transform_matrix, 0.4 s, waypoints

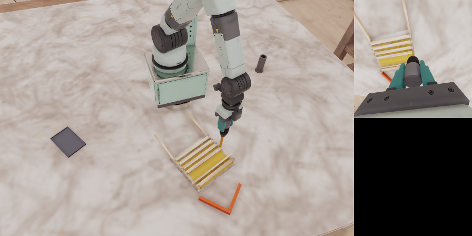R 374 84 198, -1 0 -100, -36 93 0, 36. Camera 901 -280 1010, -59 19 -78, 30 95 0
matrix: -0.933 -0.361 -0.011 0.374 -0.361 0.933 0.000 0.084 0.010 0.004 -1.000 0.198; gripper: 0.036

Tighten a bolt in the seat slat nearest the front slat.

gripper: 0.000
